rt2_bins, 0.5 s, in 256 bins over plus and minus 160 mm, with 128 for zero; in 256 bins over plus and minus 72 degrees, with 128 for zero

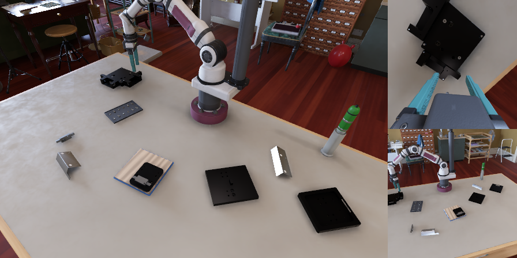R -12 -492 75, 0 -1 -100, -83 -56 1, 64. Camera 693 424 652, -59 -43 -68, -60 80 1

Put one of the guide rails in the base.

0 132 128 100 129 128 131 50
